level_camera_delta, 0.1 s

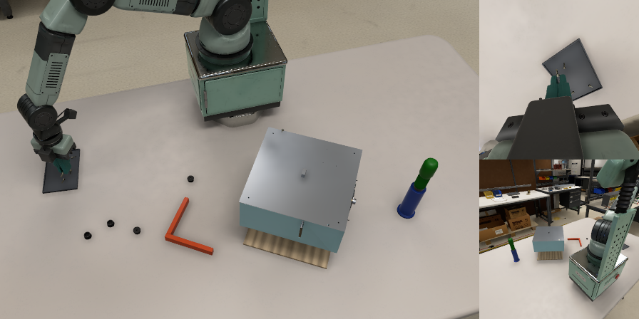R -484 1025 782, 0 100 0, -97 0 24, 5. Camera 1085, 0 78 62, 100 0 0

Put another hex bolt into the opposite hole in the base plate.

R546476483500508499496
